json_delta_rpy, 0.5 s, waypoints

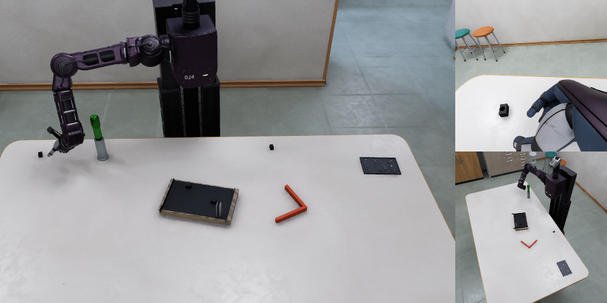R 103 -600 53, -3 -73 -68, -92 28 -26, 18, tips 13 18 104, 13 60 105, 5 37 62, -8 34 55, -18 33 50. Base. Camera 1665 -269 1328, -73 18 -66, 24 97 1

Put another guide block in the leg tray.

{"arm": {"position": {"x": -32.3, "y": -19.0, "z": 3.2}, "rotation": {"roll": 3.4, "pitch": 12.3, "yaw": 17.8}, "thumb": {"thumb_x": 0.2, "thumb_y": 0.5, "thumb_z": 0.0}, "index": {"index_x": 0.0, "index_y": -0.3, "index_z": -0.1}, "middle": {"middle_x": 0.0, "middle_y": 0.0, "middle_z": -0.4}, "ring": {"ring_x": 0.0, "ring_y": 0.0, "ring_z": 0.1}, "little": {"little_x": 0.1, "little_y": 0.0, "little_z": 0.1}}, "base": {"forward": 0.0, "left": 0.1, "turn_left": 0.0}}
